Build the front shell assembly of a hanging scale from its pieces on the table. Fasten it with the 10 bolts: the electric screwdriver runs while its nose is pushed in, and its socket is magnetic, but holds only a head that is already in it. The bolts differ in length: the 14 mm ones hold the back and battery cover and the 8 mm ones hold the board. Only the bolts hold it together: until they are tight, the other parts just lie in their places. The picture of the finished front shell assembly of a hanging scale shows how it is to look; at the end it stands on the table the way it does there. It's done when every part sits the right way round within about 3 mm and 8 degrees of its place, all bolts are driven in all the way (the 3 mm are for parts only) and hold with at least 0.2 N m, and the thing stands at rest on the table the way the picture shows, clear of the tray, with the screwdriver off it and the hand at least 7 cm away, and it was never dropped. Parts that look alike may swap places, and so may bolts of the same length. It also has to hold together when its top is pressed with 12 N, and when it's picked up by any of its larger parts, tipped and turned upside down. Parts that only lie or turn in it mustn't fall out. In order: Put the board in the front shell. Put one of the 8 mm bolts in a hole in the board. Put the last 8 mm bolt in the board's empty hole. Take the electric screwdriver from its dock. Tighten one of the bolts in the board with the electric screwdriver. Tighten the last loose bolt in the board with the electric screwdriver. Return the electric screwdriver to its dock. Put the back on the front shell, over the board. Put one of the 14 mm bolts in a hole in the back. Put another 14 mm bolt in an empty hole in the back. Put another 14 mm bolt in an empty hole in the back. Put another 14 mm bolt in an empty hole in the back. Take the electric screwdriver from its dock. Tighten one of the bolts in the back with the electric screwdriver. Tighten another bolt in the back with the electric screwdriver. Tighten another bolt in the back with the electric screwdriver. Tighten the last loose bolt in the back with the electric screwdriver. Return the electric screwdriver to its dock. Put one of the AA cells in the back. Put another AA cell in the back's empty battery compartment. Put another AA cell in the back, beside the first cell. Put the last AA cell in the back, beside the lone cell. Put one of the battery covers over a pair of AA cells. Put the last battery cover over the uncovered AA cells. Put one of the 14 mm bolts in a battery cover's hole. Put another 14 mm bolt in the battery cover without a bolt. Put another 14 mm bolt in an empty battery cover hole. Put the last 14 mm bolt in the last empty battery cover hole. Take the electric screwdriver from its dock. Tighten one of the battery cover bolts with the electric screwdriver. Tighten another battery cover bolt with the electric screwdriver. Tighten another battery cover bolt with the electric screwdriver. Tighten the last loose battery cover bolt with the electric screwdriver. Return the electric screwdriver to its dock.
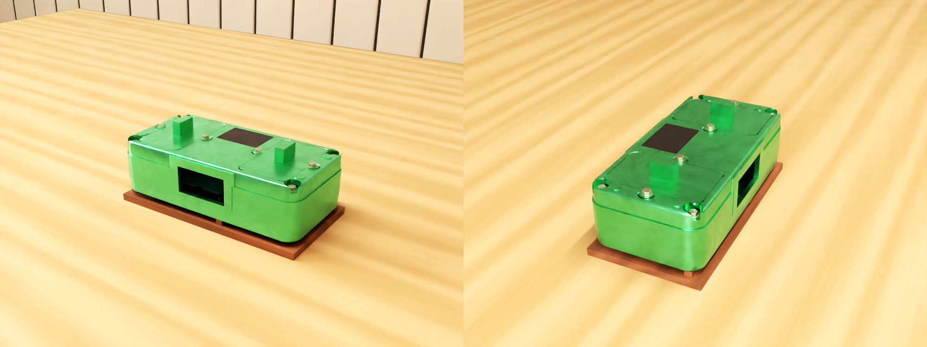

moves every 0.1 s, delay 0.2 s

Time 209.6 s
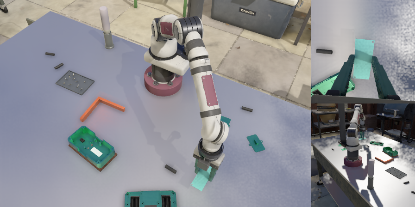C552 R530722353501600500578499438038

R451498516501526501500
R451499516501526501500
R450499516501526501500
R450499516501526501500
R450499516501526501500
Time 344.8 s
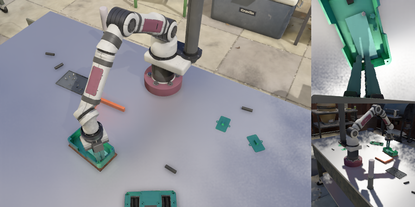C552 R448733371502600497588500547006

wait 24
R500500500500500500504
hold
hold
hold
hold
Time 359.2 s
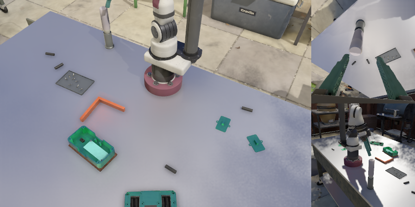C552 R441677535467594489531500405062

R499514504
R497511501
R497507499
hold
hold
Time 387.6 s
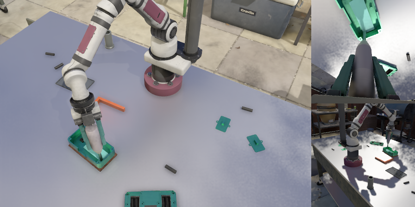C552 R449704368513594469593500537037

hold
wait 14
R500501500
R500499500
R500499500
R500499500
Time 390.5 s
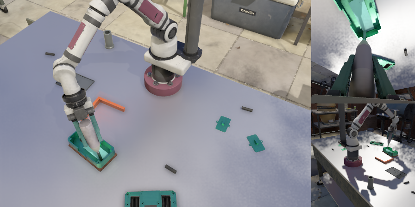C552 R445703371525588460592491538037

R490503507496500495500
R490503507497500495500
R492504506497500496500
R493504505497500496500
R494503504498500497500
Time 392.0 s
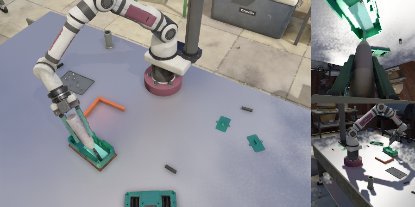C552 R438705375543573447589476540037

R498496502
R498495501
R498495501
hold
R500498500
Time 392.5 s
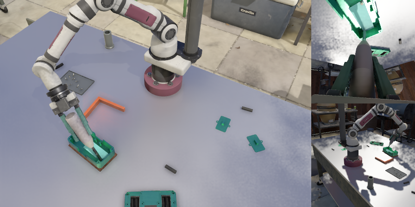C552 R438703376543573447589476540037

hold
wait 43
R500497500
R500494501
R500489501
R500483500
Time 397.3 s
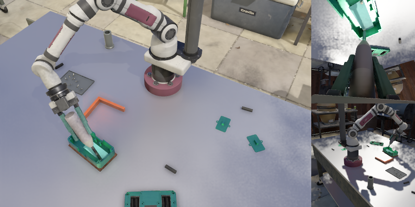C552 R438702376543573447589476539037

R499481505504500505500
R498482513509501513500
R498487521513501519500
R497493527515501521500
R497501523513501517500
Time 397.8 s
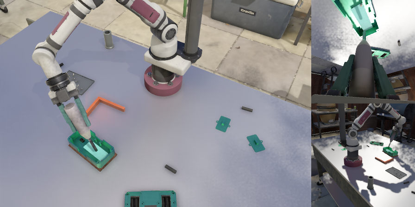C552 R437694381528585456592488536037

R498509514508500510500
R500511506504500505500
R501510502
R500506500
hold
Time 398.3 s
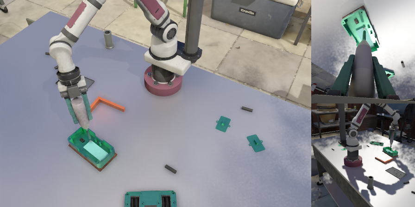C552 R436698388512594468594500534037

hold
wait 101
R499502500
R499504500
R498504500
R498503501
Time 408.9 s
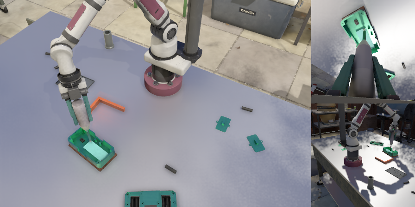C552 R436700388512594468594500534037

hold
R500500500
hold
hold
hold
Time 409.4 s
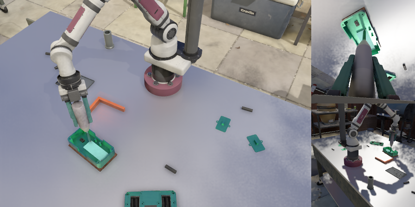C552 R436701388512594468594500534037

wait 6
R500499501
R500500501
R500501500
R500502500
R501501501
R501500501
R501501501
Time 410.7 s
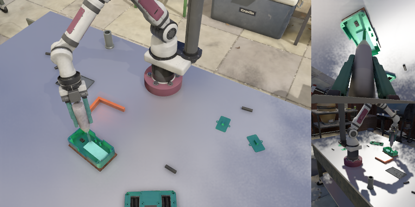C552 R436702388512594468594500534037

hold
R501502501
R501503501
R500504501
R500504501
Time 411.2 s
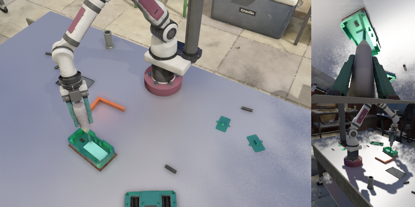C552 R436702388511594467594501534037

R500504501
hold
hold
R501503500
R501504500
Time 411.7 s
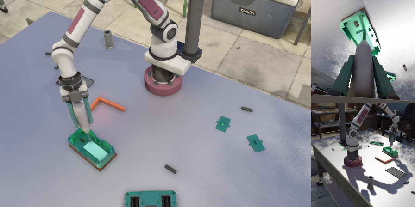C552 R436703388512594467594500534037

hold
hold
R501504501
R501505501
hold
hold
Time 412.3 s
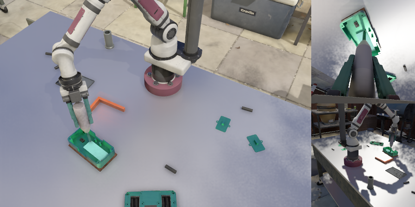C552 R436703388511594467594501534037

hold
hold
R501506500
hold
R501506501
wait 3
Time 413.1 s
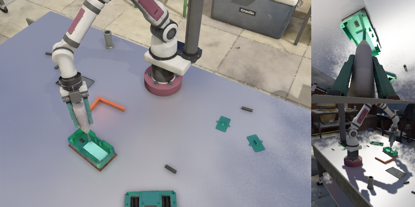C552 R436703388511594467594501534037

hold
hold
hold
R501506501
hold
hold
hold
hold
R501507501
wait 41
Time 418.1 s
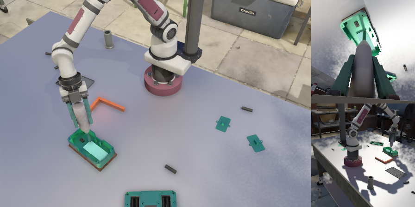C552 R436703388512594467594501534037

hold
hold
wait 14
R502506501
hold
R501505501
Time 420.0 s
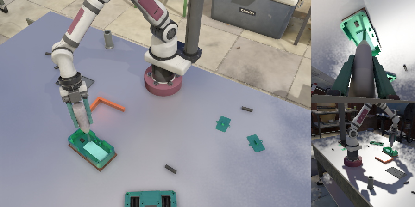C552 R436703388511594467594501534037

R501504500
R501503500
hold
R500502500
R500501500
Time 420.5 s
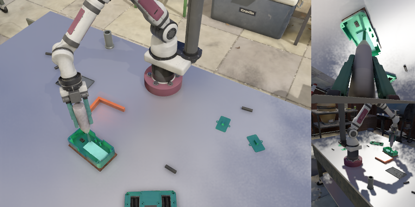C552 R436703388511594467594501534037

hold
R501501500
R500500500
R500500500
R500500500
R500499500
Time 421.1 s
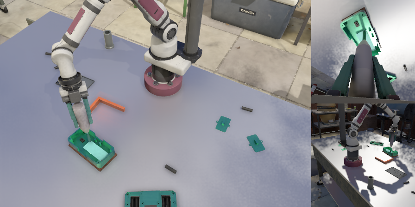C552 R436702388512594468594500534037

hold
R500499500
hold
hold
hold
hold
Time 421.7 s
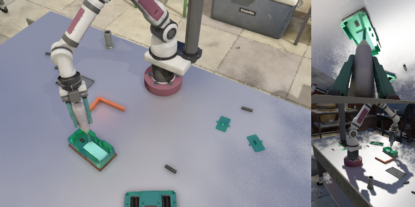C552 R436702388512594468594500534037

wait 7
R500499501
hold
R501499501
R501499501
hold
hold
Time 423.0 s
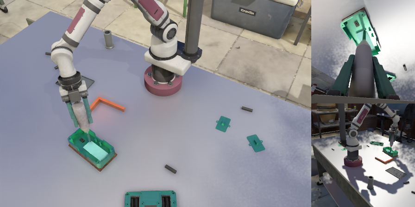C552 R436702388511594468594500534037

R501500501
hold
hold
hold
R500500501
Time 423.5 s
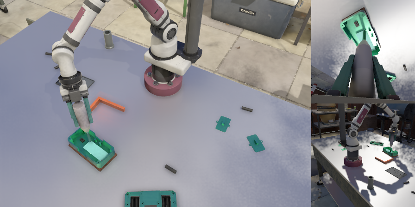C552 R436702388511594467594501534037

hold
hold
hold
hold
hold
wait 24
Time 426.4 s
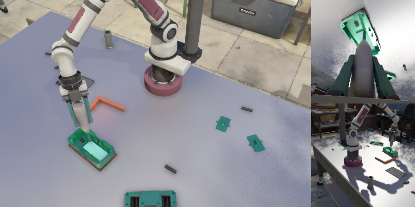C552 R436702388511594467594501534037

hold
hold
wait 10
R500499500
hold
R500498500
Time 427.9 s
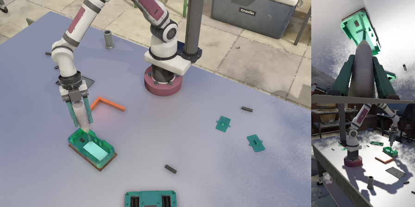C552 R436702388512594467594500534037

hold
hold
R500498500
hold
hold
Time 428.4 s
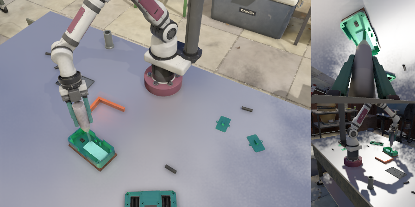C552 R436702388512594468594500534037

R500498500
hold
R500498500
hold
R500497500
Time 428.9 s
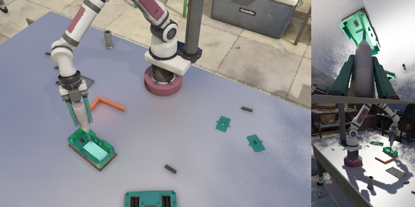C552 R436701388512594468594500534037

hold
R499497500
R499496500
hold
hold
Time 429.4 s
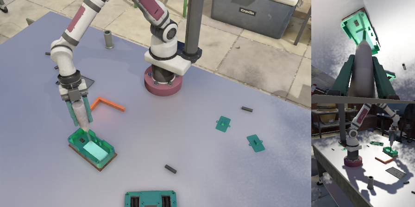C552 R436700388512594468594500534037

hold
hold
hold
hold
hold
